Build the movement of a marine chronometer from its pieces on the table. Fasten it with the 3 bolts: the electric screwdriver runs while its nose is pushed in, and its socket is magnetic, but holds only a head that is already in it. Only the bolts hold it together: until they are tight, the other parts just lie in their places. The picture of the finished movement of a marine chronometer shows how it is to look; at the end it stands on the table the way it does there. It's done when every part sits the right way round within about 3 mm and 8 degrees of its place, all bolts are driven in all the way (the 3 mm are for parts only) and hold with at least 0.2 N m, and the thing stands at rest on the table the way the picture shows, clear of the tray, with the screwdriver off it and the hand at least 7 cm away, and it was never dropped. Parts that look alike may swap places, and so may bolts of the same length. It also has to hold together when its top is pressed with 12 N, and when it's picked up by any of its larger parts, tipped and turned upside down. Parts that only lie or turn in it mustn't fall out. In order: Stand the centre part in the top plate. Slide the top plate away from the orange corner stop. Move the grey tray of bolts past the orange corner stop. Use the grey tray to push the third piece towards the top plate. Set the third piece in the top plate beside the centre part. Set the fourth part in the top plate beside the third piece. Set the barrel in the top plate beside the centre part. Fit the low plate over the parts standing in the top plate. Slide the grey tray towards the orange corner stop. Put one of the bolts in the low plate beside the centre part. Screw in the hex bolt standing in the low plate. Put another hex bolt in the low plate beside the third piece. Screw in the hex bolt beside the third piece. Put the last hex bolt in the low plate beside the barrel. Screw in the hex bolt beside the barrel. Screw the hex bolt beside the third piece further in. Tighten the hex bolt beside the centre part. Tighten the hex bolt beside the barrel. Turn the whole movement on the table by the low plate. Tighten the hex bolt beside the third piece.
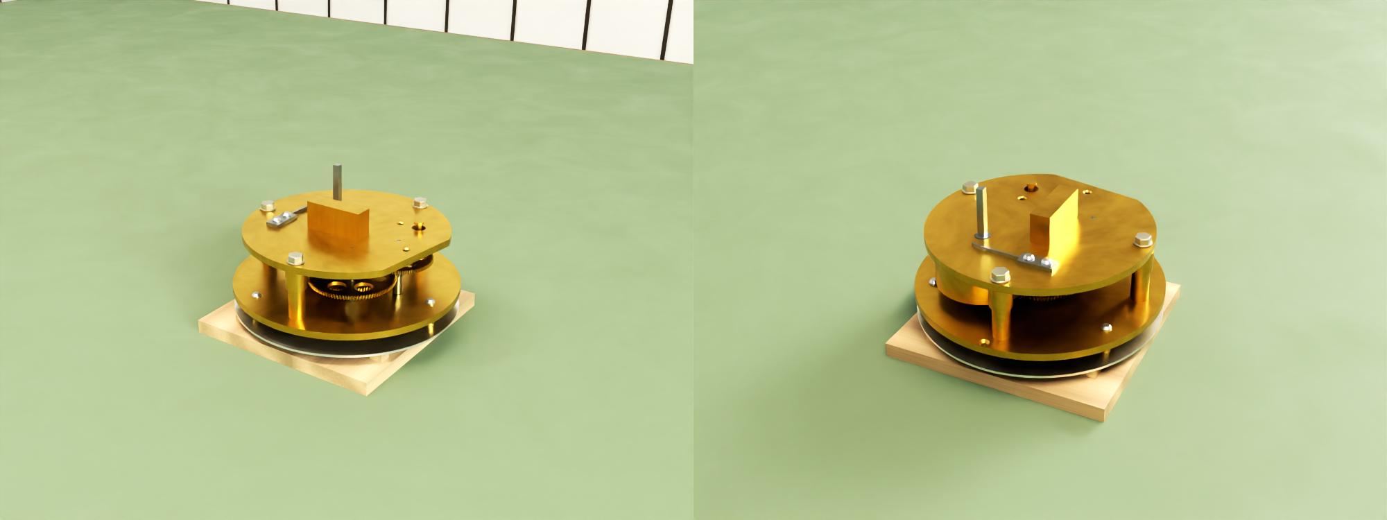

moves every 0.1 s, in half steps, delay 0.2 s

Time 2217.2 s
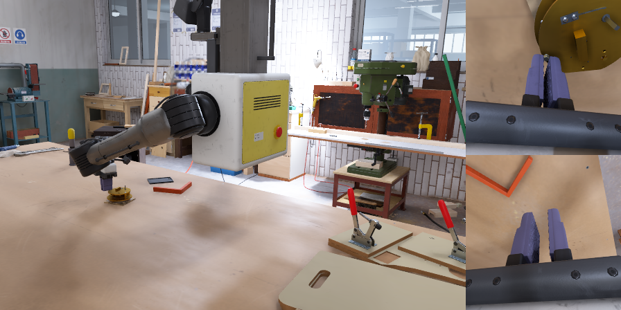C513 R456578709506599490579502561015e536550716 L373628644500600497562497422005e387575566

hold
L500500503500506500507
L498500504500526500500
L497500506500550500500e496484507
L495500510500578500500
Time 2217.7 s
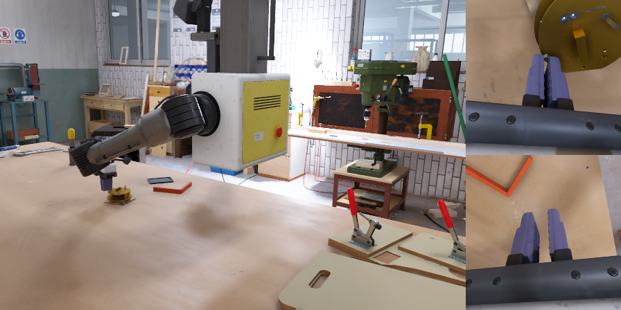C513 R456578709506599490579502561015e536550716 L373628644500600497561497421005e387575566

L495500513500598500500
L500500514500606500500
L501500513500608500500
L504500513500608500500e500484514
L507498513500606500500
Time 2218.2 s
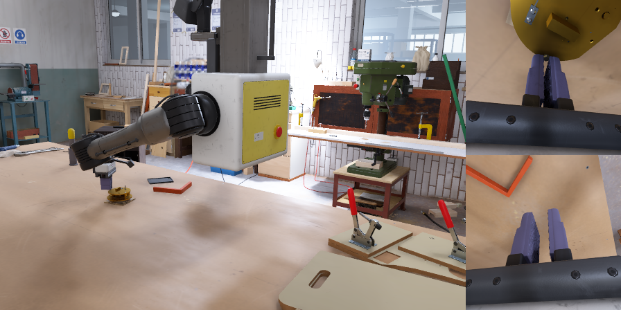C513 R456578709506599490579502561015e536550716 L371628648498600497484497401005e387572569

L508498512500606500500
L510498510500608500500
L513498507500608500500e500486508
L513498505500606500500
L513498502500608500500
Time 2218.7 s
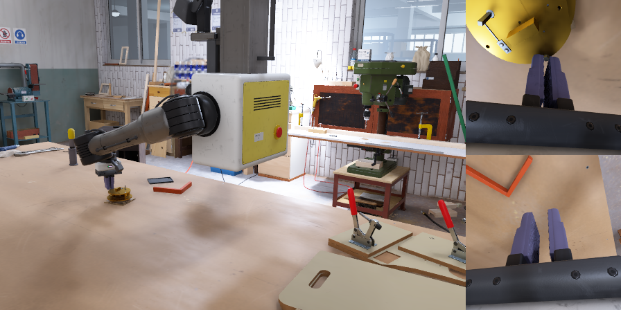C513 R456578709506599490579502561015e536550716 L372628653496600500409497459005e387569572

L513498499500608500500
L513498496500606500500e494488497
L511498495500600500500
L507498493500580500500
L504498496500556500514
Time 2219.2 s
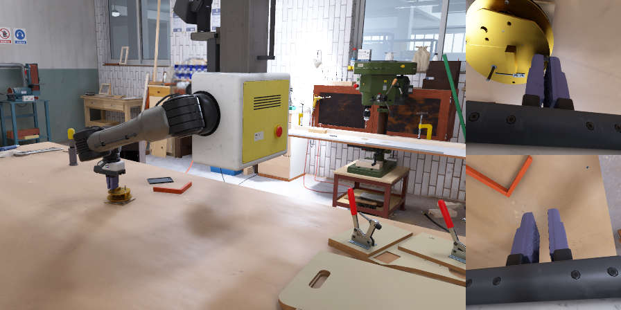C513 R456578709506599490579502561015e536550716 L377628655498600502411497545005e387566572

L501498499500528500505
hold
L500500500499502499500
L501502499499500499497
L501502499500500500497
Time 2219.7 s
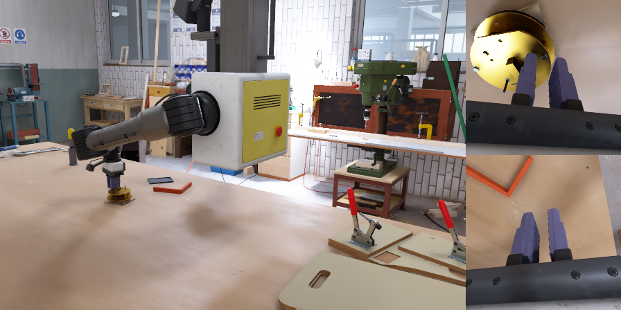C513 R456578709506599490579502561015e536550716 L380628654499600503438497579018e386565571

hold
L500496500
L500494500
hold
hold
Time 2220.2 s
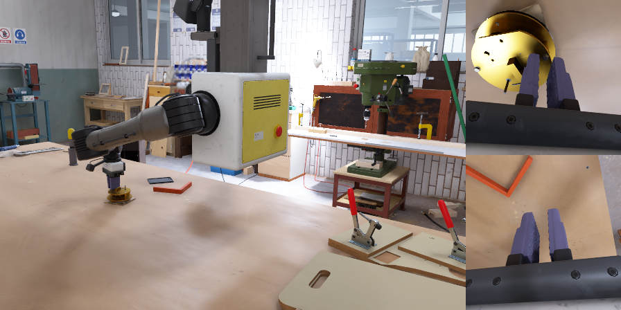C513 R456578709506599490579502561015e536550716 L380628654499600503439497579011e386565571

hold
hold
hold
L500500500500500500503
hold
hold
hold
L500500500500500500497
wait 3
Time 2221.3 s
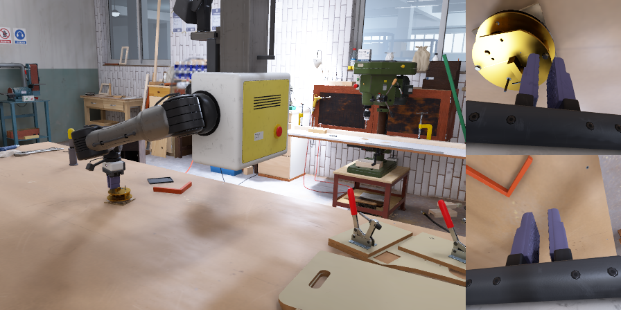C513 R456578709506599490579502561015e536550716 L380627654499600503439497579014e386565571

hold
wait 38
L500500500500484500500
L497500503500462500500
L493500504500434500500
L490500507499410501500e504502507
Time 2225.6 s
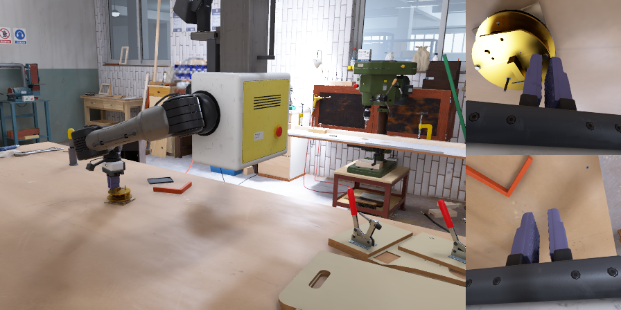C513 R456578709506599490579502561015e536550716 L380627654499600503435497576008e386565571

L489500505499396501500
L487500504500392500500
L486500500500390500500
L486500497500390500500e500504497
L486500494500392500500
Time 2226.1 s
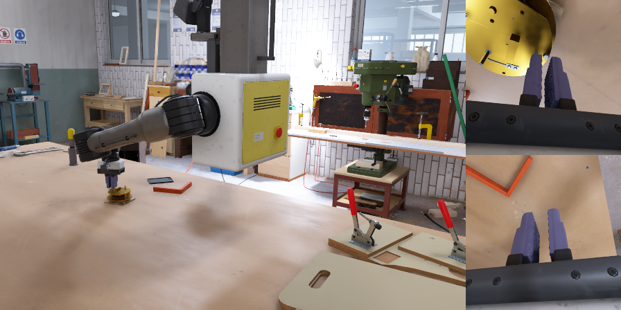C513 R456578709506599490579502561015e536550716 L375627655497600501400497507008e387567573

L486500491500392500500
L490502490500392500500
L493500490500392500500e498508486
L496500487500392500500
L496498487500392500500
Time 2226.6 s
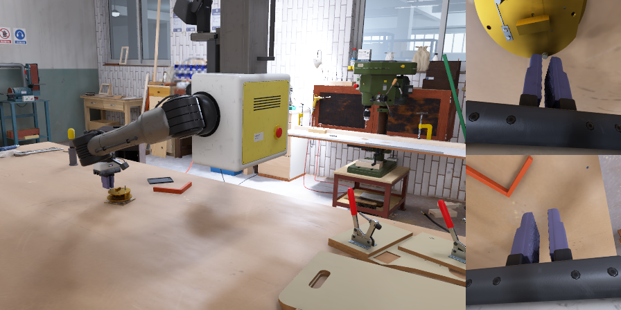C513 R456578709506599490579502561015e536551716 L371627650497600498440497420008e387570571

L500500486500392500500
L503500489500394500500e500512486
L505502490500408500500
L504500493500428500500
L502502496500458500500
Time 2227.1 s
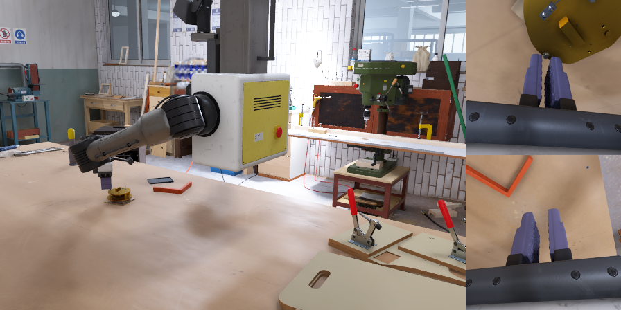C513 R456578709506599490579502561015e536550716 L372627645500600497534497406008e387573567

L501504499500484500500
L500504500
L500504500
hold
L500502500500500500497
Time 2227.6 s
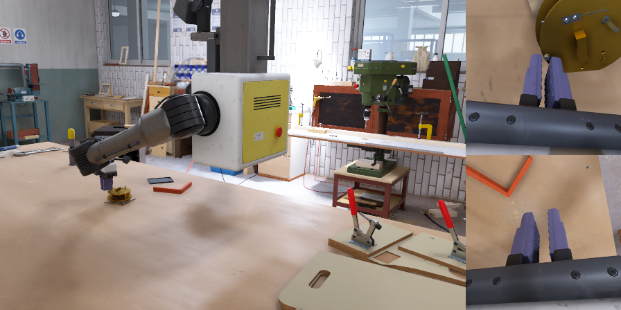C513 R456578709506599490579502561015e536550716 L374628644501600497564497424008e387575566

L500500500
hold
hold
hold
L499500501500516500500
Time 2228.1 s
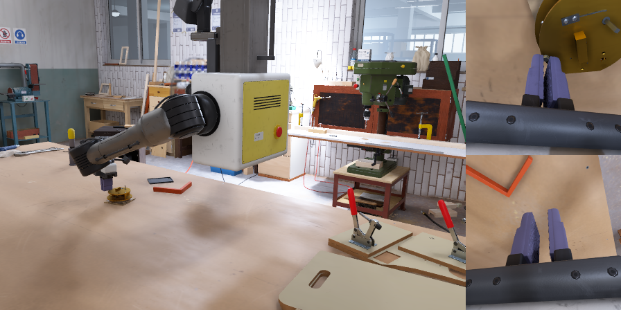C513 R456578709506599490579502561015e536550716 L374628644501600497564497423005e387575566

L497500503500538500500
L496500507500566500507
L495500510500590500500e497480514
L498500513500604500500
L500500514500608500500
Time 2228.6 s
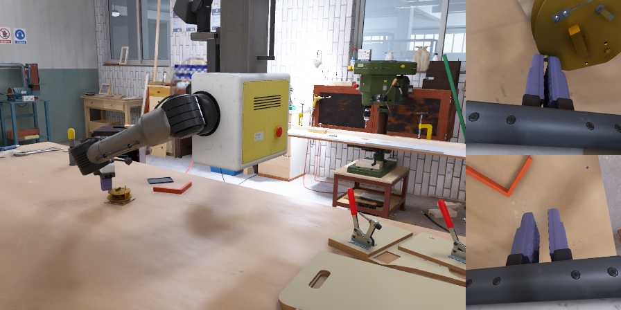C513 R456578709506599490579502561015e536550716 L372628645500600497541497409005e387574567

L502502514500608500500
L505502514500608500500
L508502512501608501500e501484513
L510500510501608501500
L513500507500608500500
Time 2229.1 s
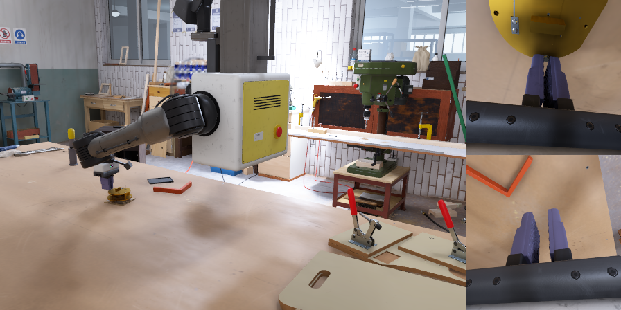C513 R456578709506599490579502561015e536550716 L371628650498600498448497415005e388570571

L514500506500606500500
L514500503500608500500
L514500500500608500500e494488500
L513500496500608500500
L513500493500606500500
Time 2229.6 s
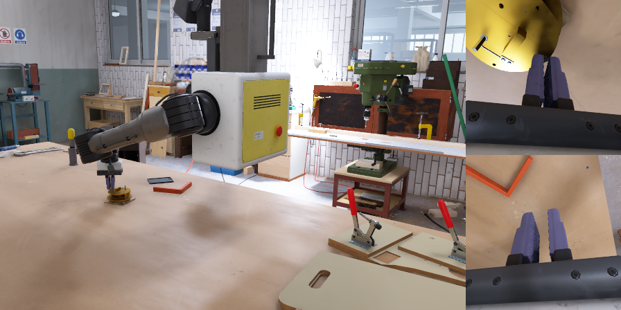C513 R456578709506599490579502561015e536550716 L374628654496600501401496486005e388568573

L510500493499592499500
L507500493499570499515
L504500496500542500505
L501500499500518500500
hold
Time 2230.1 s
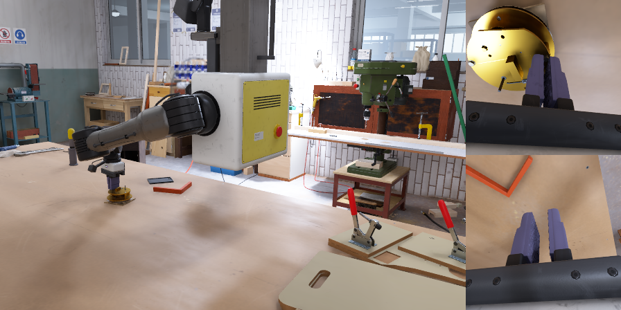C513 R456578709506599490579502561015e536550716 L379628654498600503429497570005e386566572

hold
L501498499500498500497
L501494499500498500497
L499492499
hold
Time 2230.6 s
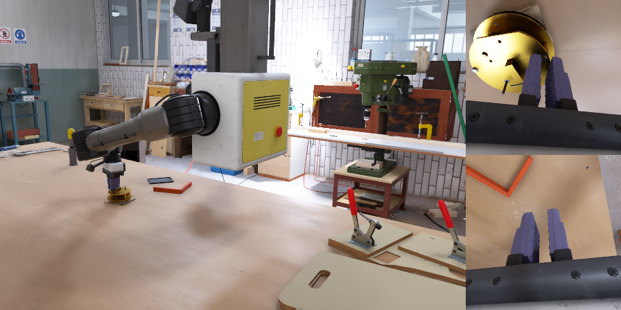C513 R456578709506599490579502561015e536550716 L380628654499600503438497579010e386566571

L500500500500500500497
hold
hold
hold
L500500500500500500497
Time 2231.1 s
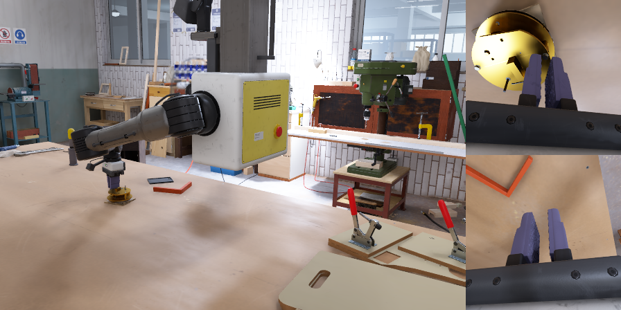C513 R456578709506599490579502561015e536550716 L380627654499600503438497578010e386565571

hold
hold
hold
hold
hold
hold
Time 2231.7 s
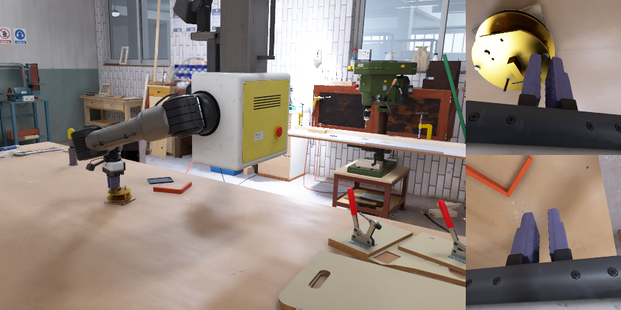C513 R456578709506599490579502561015e536550716 L380627654499600503438497578010e386565571

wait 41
L499500501500484500500
L497500503500462500500e500496503
L496500504500434500500
L490498507500410500500
L489500505500396500500
L487500501500392500500e503506500
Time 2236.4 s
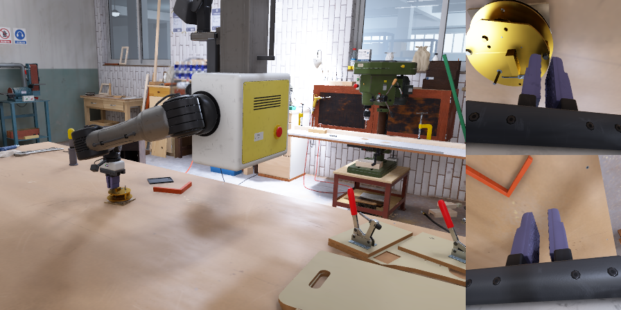C513 R456578709506599490579502561015e536550716 L378627654498600503420497559010e386565572

L487500498500392500500
L486498497500392500500
L487500495500392500500
L487502493500392500500e497506491
L490502490500392500500
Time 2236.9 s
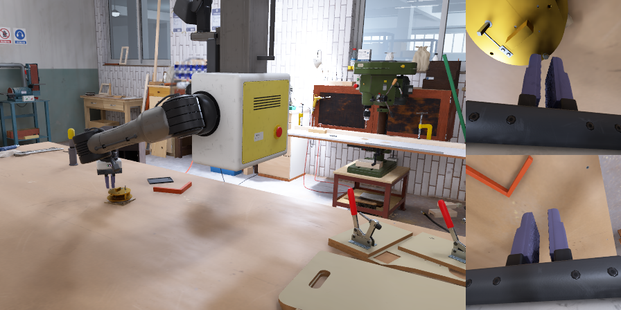C513 R456578709506599490579502561015e536550716 L373627653497600500409497458010e387568572

L492500488501392501500
L496500487500392500500
L498500486500392500500
L500500486500392500500e499510484
L502500487500392500500
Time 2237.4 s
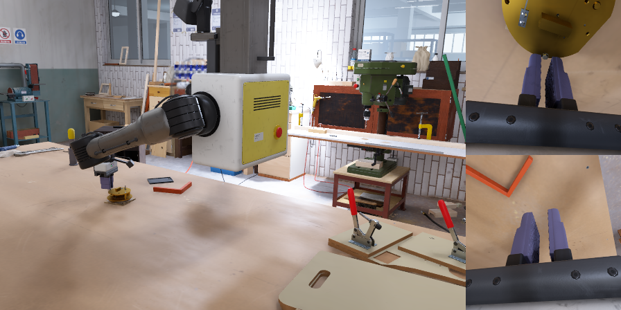C513 R456578709506599490579502561015e536550716 L371627647498600497486497401010e386571569

L505500490500408500500
L504502493500430500500
L504502496500458500500
L501504499500482500500
hold
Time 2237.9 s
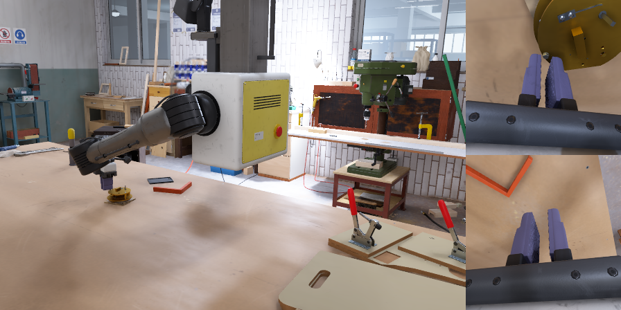C513 R456578709506599490579502561015e536550716 L374627644500600497559497419010e387574566

L499504501
hold
L501502501500502500497
hold
L500500500
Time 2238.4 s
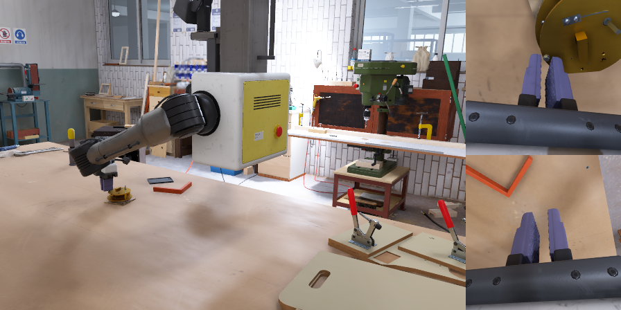C513 R456578709506599490579502561015e536550716 L374628643500600497565497424010e387575566

hold
hold
L500500500500500500497
hold
hold
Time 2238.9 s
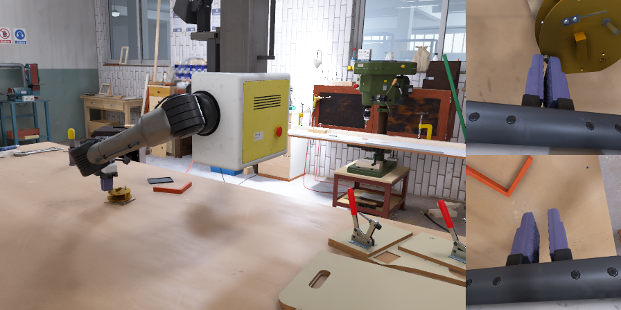C513 R456578709506599490579502561015e536550716 L374628643500600497565497424005e387575566

L500500500500500500507
L499500501500516500500
L497500503500538500500e496488504
L496500507500566500500
L497500511500590500500
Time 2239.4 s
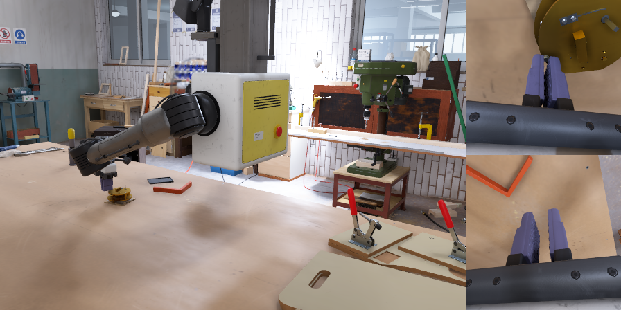C513 R456578709506599490579502561015e536550716 L374628644500600497561497421005e387575566

L498500513500604500500
L501500513500608500500
L504500513500608500500e498482513
L507500513500608500500
L508500512500608500500
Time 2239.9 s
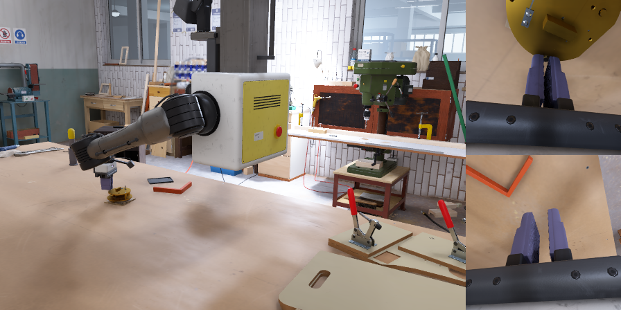C513 R456578709506599490579502561015e536550716 L371628648498600497476497403005e387572569

L510500510500608500500
L513500507500608500500e500486508
L513500505500608500500
L514500503500608500500
L514500500500608500500
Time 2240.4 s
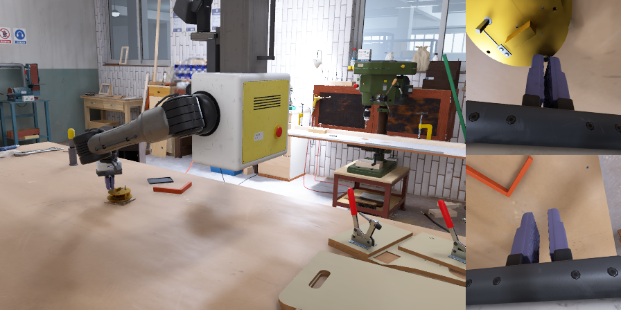C513 R456577709506599490579502561015e536550716 L373628653496600500405496468005e387568572

L514500498499608499500
L513500496499608499500e493488496
L511500495501592499500
L509500495501570499514
L504500496500542500505
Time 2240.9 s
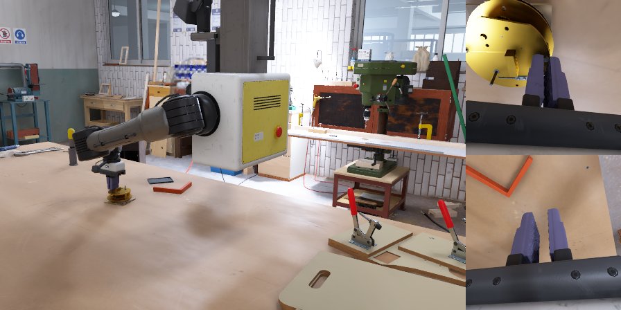C513 R456578709506599490579502561015e536550716 L378629654498600502416497553005e386566572

hold
hold
L500500500500500500500
hold
hold
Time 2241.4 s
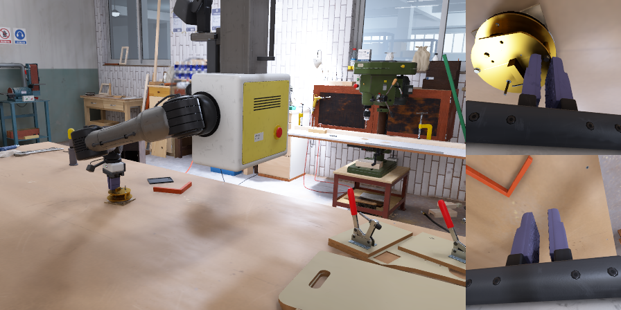C513 R456578709506599490579502561015e536551716 L380628654499600503439497579010e385565571

L500498500
L500494500
hold
hold
hold
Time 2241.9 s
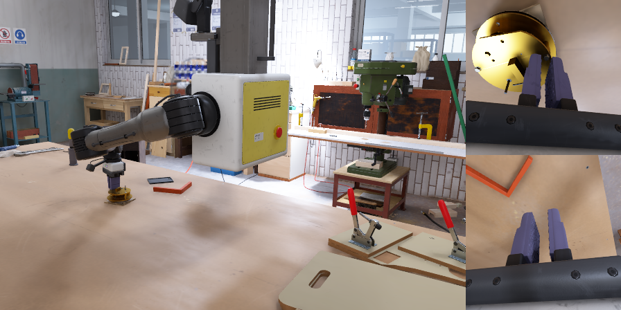C513 R456578709506599490579502561015e536551716 L380628654499600503439497579010e385565571

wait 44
L499500501500486500500
L497500503500464500500
L494500505499436499500
L490500507499412499500e505502509
L487500507500396500500
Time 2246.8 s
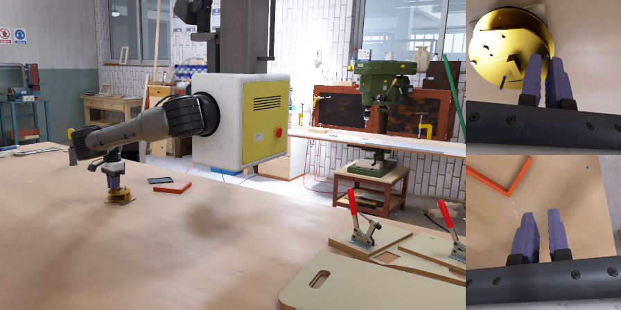C513 R456578709506599490579502561015e536551716 L379628654498600503426497567010e385565571

L486500505501392501500
L487500501500392500500
L487500498500390500500e501504499
L486500494500390500500
L486498491500392500500
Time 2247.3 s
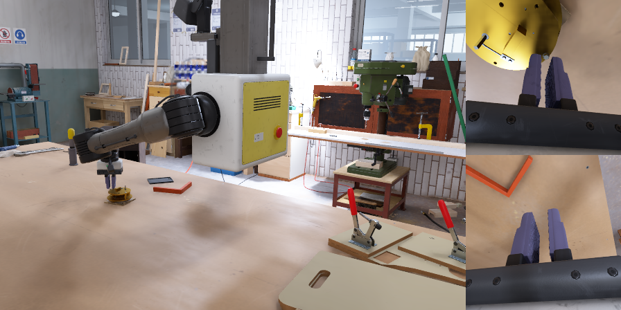C513 R456578709506599490579502561015e536551716 L374628654497600501401497488010e387567572

L489500488500392500500
L493500487500392500500e498508486
L495500486500392500500
L498500486500390500500
L500502486500390500500
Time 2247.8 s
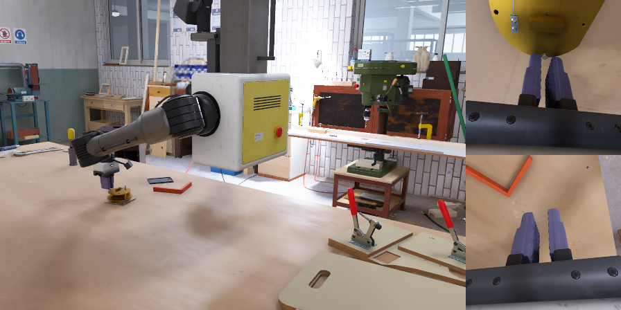C513 R456578709506599490579502561015e536550716 L371627649497600498465497406010e387570570

L503500489500392500500e499512487
L505502490500406500500
L504500493500426500500
L502502496500454500500
L501502499
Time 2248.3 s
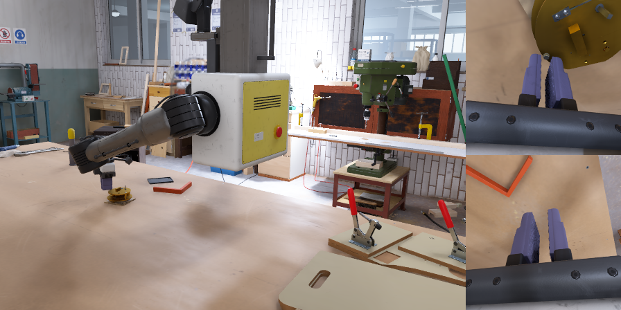C513 R456578709506599490579502561015e536550716 L373628644500600497554497416010e386573566

L501504499500496500500
L500504500
hold
L500502500500500500497
hold
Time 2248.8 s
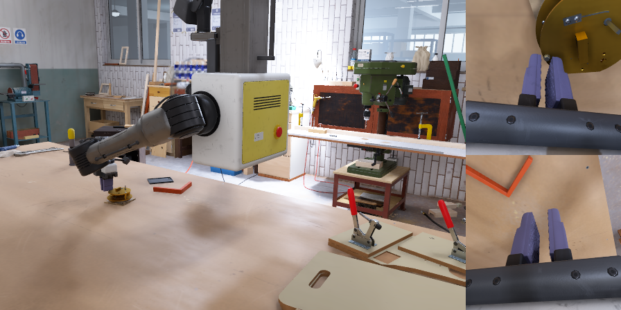C513 R456578709506599490579502561015e536550716 L374628643500600497566498425010e387575566

hold
hold
hold
hold
hold
L499498501500514500500
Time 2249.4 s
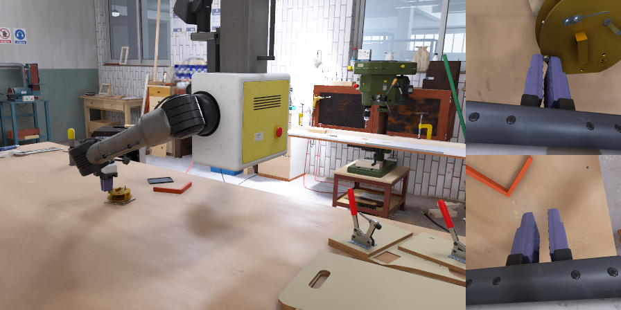C513 R456578709506599490579502561015e536550716 L374629643500600497566498425007e387575566

L498500504500536500500
L497500508500564500500
L498500513500590500500e497480514
L500500514500604500500
L501498516500608500500
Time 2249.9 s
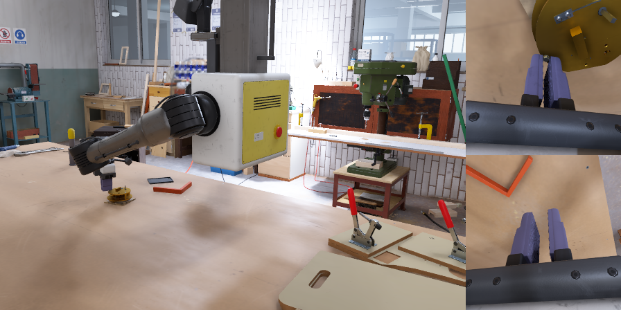C513 R456578709506599490579502561015e536550716 L373629644500600497545497411006e387574567

L504498516500608500500
L505498514500610500500
L508498512500610500500e501484513
L508498509500608500500
L510500507500608500500
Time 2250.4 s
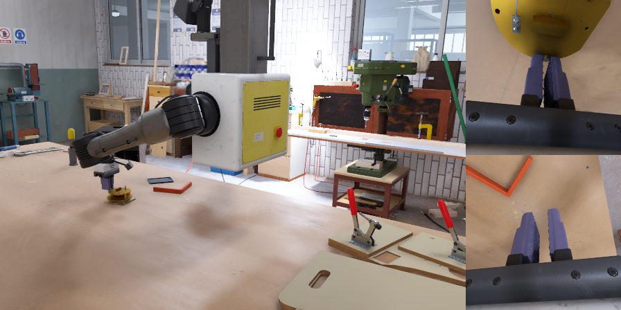C513 R456578709506599490579502561015e536550716 L371629649497600498460497409006e387570571

L513500505499608499500
L513500502499608499500e497488503
L514498500500608500500
L513498496500610500500
L513498493500608500497
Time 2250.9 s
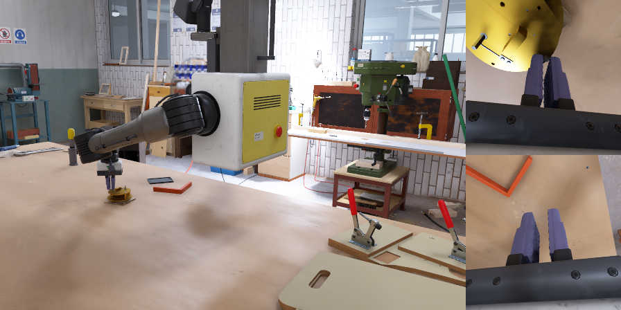C513 R456578709506599490579502561015e536550716 L374629654497600501400497494006e387567573

L510500493500594500500
L507500493500572500505e494490497
L503500494500546500504
hold
L500498500
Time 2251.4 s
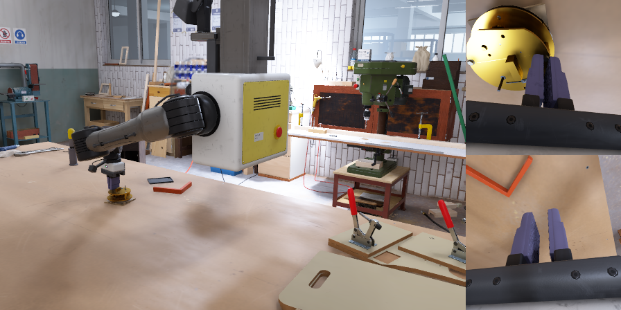C513 R456578709506599490579502561015e536550716 L380628654499600503432497573005e386565571

L500496500
L500496500500500500500
L500498500
hold
hold
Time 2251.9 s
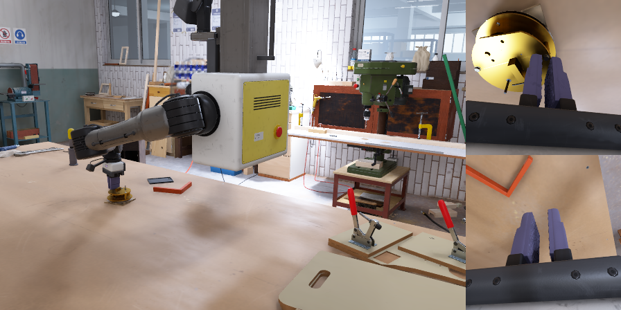C513 R456578709506599490579502561015e536550716 L380628654499600503438497579008e385565571

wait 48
L499500501500492500500
L498498504500472500500
L496498507500446500500
L491500505499418499500
L489502505499400499500e505504509
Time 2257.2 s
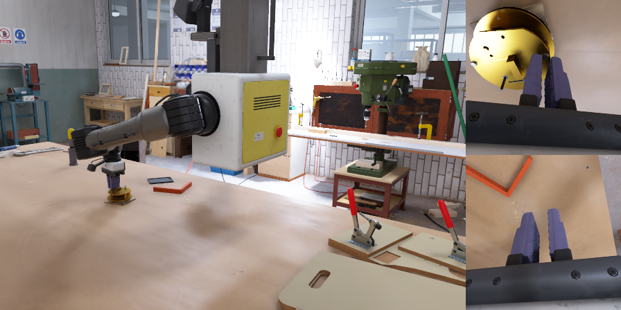C513 R456578709506599490579502561015e536550716 L380628654499600503432497573008e385565571

L487502504500394500500
L486500502500392500500
L486500497500392500500
L486498494499392501500
L487498493500392500500e497504491
